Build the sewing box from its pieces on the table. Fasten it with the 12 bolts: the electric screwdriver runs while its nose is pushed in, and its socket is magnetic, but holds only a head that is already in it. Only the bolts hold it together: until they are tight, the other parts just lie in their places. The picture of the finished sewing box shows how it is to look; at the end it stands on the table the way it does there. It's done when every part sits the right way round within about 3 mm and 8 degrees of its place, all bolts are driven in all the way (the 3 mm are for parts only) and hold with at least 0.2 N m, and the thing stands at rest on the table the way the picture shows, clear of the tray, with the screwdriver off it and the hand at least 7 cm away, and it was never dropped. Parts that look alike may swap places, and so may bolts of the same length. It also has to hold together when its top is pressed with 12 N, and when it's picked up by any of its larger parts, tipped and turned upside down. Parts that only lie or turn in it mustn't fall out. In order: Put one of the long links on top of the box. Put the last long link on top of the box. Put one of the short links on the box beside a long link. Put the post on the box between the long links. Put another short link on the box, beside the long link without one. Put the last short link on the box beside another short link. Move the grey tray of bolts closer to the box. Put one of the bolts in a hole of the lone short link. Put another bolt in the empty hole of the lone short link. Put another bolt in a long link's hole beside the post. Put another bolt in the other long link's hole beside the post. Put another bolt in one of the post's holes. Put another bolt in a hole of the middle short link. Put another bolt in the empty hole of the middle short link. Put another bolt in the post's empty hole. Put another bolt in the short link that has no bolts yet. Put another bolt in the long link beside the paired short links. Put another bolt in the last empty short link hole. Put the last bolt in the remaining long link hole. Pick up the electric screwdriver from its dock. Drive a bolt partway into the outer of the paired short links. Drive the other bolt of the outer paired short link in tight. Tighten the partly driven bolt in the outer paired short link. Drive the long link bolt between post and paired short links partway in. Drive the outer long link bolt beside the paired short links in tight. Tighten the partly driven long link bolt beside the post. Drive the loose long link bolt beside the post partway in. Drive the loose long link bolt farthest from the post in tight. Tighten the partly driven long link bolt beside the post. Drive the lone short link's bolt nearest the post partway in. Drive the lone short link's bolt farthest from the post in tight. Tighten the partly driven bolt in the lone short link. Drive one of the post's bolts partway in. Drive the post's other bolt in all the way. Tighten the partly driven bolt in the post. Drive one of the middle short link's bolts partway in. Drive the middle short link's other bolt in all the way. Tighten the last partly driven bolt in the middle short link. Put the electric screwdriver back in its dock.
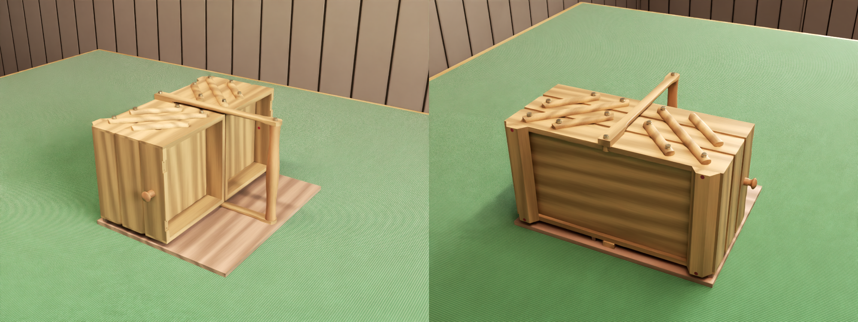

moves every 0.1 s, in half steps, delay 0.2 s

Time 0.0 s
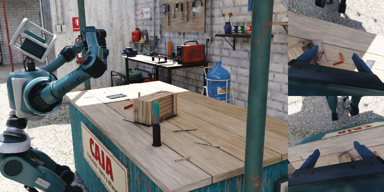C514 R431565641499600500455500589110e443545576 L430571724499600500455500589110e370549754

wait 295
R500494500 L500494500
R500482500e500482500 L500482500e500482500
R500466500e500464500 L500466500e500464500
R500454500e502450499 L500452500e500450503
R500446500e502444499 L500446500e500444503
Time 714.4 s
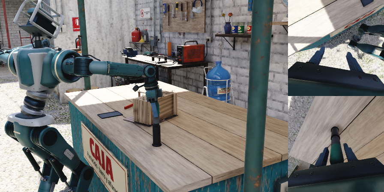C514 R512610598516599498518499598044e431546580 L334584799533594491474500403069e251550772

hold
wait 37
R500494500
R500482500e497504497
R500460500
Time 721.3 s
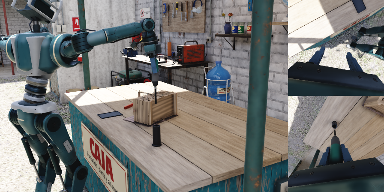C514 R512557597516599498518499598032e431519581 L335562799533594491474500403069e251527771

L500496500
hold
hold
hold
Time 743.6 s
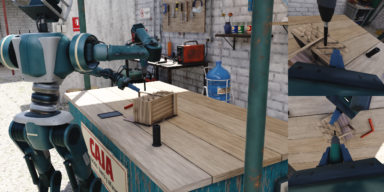C514 R499563696513599509443500582032e508536624 L488600688586547481478500402000e368556707

hold
hold
R500498500
hold
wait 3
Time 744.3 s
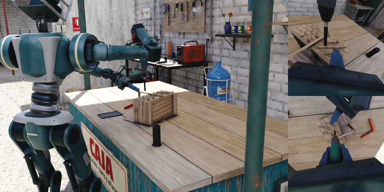C514 R499563696513599509443500582032e508536623 L488600687586547481478500402000e368556707

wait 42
L497508500
L496516501
L491526502
L490532501
L492528499
L494520500
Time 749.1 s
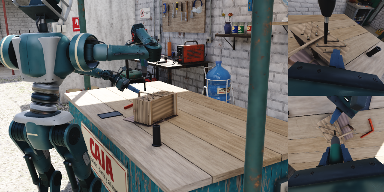C514 R499563696513599509443500582032e508536623 L487604688586547481478500402000e367559706

L497512500
L499510498500498500500
L499508498
L500508497
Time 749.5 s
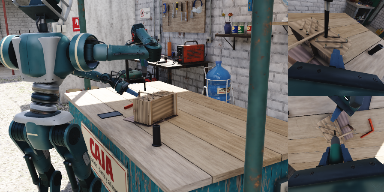C514 R499563696513599509443500582032e508536623 L486608688586547481478500402000e367561706

hold
hold
hold
hold
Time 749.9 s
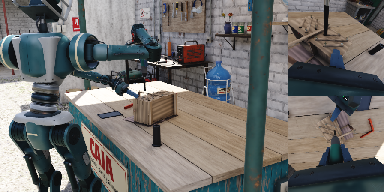C514 R499563696513599509443500582032e508536623 L486609687587546482479500402000e367562705

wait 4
L500502500
hold
L500502500
hold
L500502500
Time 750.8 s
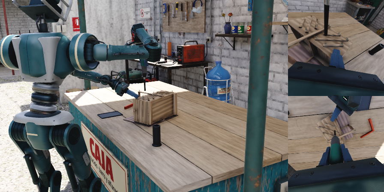C514 R499563696513599509443500582032e508536623 L486609687587546482479500402000e367562705

hold
hold
hold
hold
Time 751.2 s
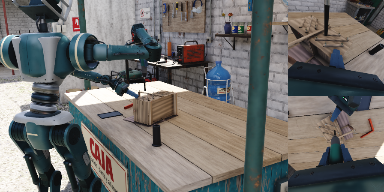C514 R499563696513599509443500582032e508536623 L486609687587546482479500402000e367562705

hold
R496502495
R491510487
R486518481
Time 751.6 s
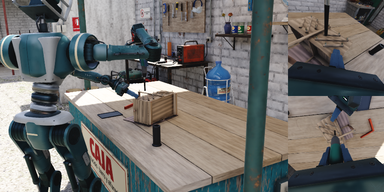C514 R499564696513599509443500582032e508536623 L486609687587546482479500402000e367562705

R484526479
R488526486
R495522494
R500514500
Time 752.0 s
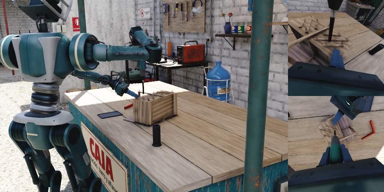C514 R496569692513599510443500582032e509538619 L486609687587546482479500402000e367562705

R500510500
R500504500
hold
hold
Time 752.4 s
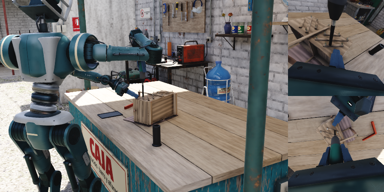C514 R496571692513599510443500582032e509539619 L486609687587546482479500402000e367562705

R500500500
hold
hold
hold
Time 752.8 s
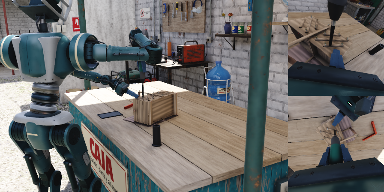C514 R496571692513599509443500582032e509539619 L486609687587546482479500402000e367562705

hold
R500502500
R500504500
hold
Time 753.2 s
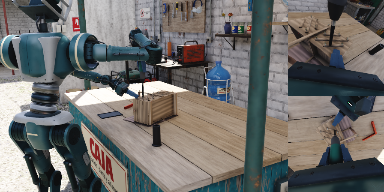C514 R496571692513599510443500582032e509539619 L486609687587546482479500402000e367562705

R501506502
hold
hold
hold
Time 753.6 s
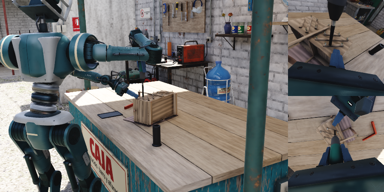C514 R496571692513599509443500582032e509539619 L486609687587546482479500402000e367562705

hold
hold
R500502500
R500494500
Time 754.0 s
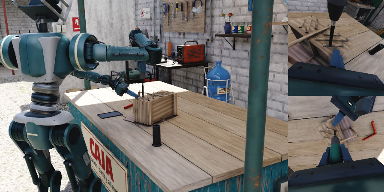C514 R496571692513599509443500582032e509539619 L486609687587546482479500402000e367562705

R501484502
R502474509
R503468516
R503472521
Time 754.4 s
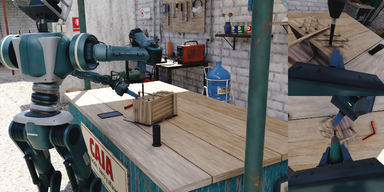C514 R497569692513599509443500582032e509538620 L486609687587546482479500402000e367562705

R504480523
R503490516
hold
hold
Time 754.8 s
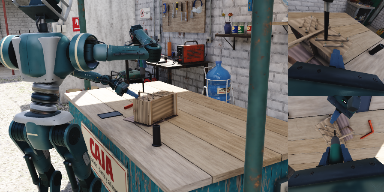C514 R497565697513599509443500582032e508537624 L486609687587546482479500402000e367562705

hold
hold
hold
hold
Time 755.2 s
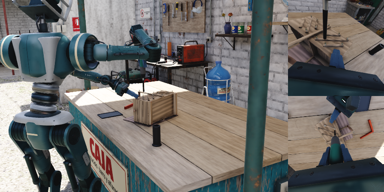C514 R497565697513599510443500582032e508537624 L486609687587546482479500402000e367562705

hold
hold
hold
hold
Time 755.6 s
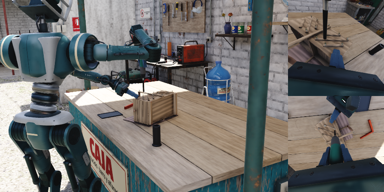C514 R497565697513599509443500582032e508537624 L486609687587546482479500402000e367562705

hold
hold
hold
hold
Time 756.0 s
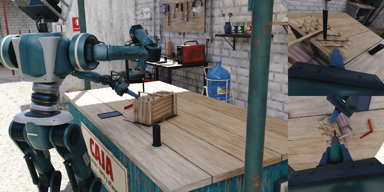C514 R497565697513599509443500582032e508537624 L486609687587546482479500402000e367562705

hold
hold
hold
hold
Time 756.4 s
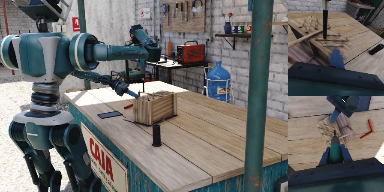C514 R497565697513599509443500582032e508537624 L486609687587546482479500402000e367562705

hold
hold
hold
hold
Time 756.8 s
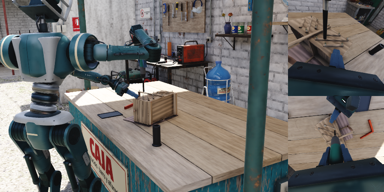C514 R497565697513599509443500582032e508537624 L486609687587546482479500402000e367562705

hold
hold
hold
hold
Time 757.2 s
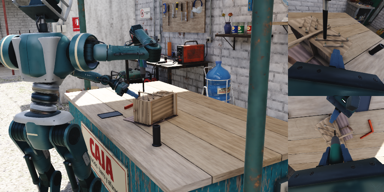C514 R497565697513599509443500582032e508537624 L486609687587546482479500402000e367562705

hold
hold
hold
hold
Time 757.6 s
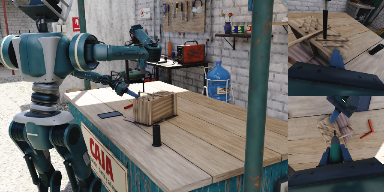C514 R497565697513599509443500582032e508537624 L486609687587546482479500402000e367562705

hold
hold
hold
hold
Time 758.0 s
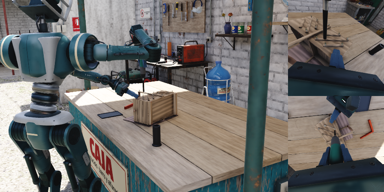C514 R497565697513599509443500582032e508537624 L486609687587546482479500402000e367562705

hold
hold
hold
hold
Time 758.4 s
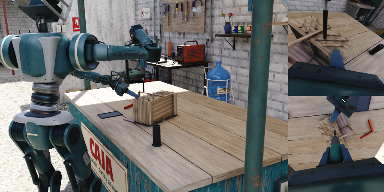C514 R497565697513599509443500582032e508537624 L486609687587546482479500402000e367562705

hold
hold
hold
hold
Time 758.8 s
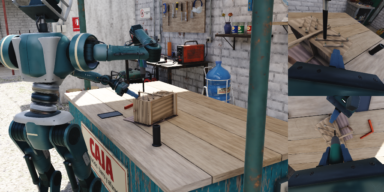C514 R497565697513599509443500582032e508537624 L486609687587546482479500402000e367562705

hold
hold
hold
hold
hold
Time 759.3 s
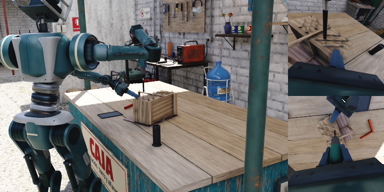C514 R497565697513599509443500582032e508537624 L486609687587546482479500402000e367562705

hold
hold
hold
hold
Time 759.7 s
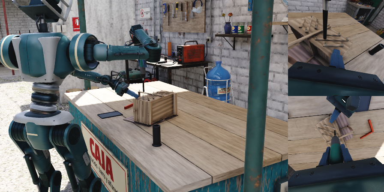C514 R497565697513599509443500582032e508537624 L486609687587546482479500402000e367562705

hold
hold
hold
hold
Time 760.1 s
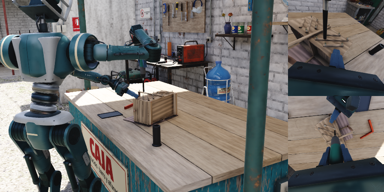C514 R497565697513599509443500582032e508537624 L486609687587546482479500402000e367562705

hold
hold
hold
hold
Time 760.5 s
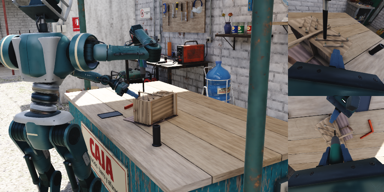C514 R497565697513599509443500582032e508537624 L486609687587546482479500402000e367562705

hold
hold
hold
hold
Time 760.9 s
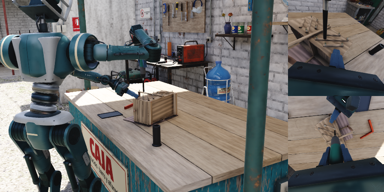C514 R497565697513599509443500582032e508537624 L486609687587546482479500402000e367562705

hold
hold
hold
hold
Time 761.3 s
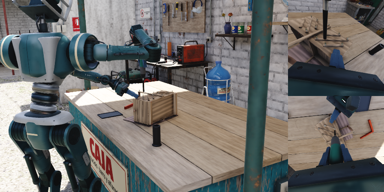C514 R497565697513599509443500582032e508537624 L486609687587546482479500402000e367562705

hold
hold
hold
hold
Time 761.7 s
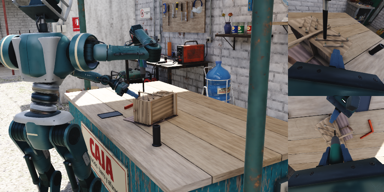C514 R497565697513599509443500582032e508537624 L486609687587546482479500402000e367562705

hold
hold
hold
hold
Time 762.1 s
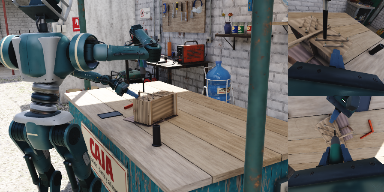C514 R497565697513599509443500582032e508537624 L486609687587546482479500402000e367562705

hold
hold
hold
hold
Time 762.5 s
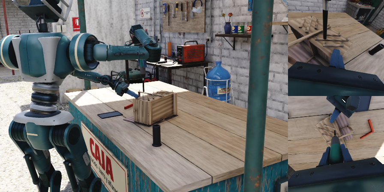C514 R497565697513599509443500582032e508537624 L486609687587546482479500402000e367562705

hold
hold
hold
hold
